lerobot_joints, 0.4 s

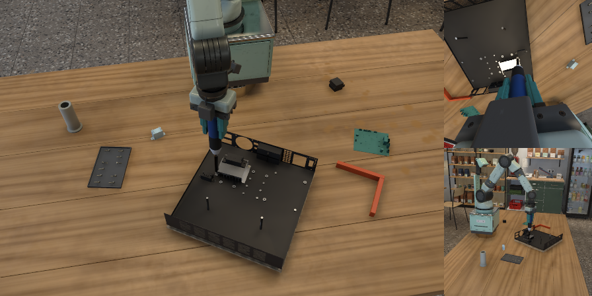R joints 22 31 15 117 -13 34 34, 414 -99 204, -1 0 -100, -53 -85 0, 32. Camera 1050 -164 892, -64 8 -76, 15 99 -2
{"j1.pos": 21.6, "j2.pos": 30.6, "j3.pos": 14.9, "j4.pos": 117.2, "j5.pos": -13.0, "j6.pos": 34.2, "j7.pos": 34.3, "grip.pos": 34}

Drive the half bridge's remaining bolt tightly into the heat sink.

{"j1.pos": 21.9, "j2.pos": 30.1, "j3.pos": 14.9, "j4.pos": 117.8, "j5.pos": -12.9, "j6.pos": 34.1, "j7.pos": 34.1, "grip.pos": 0}
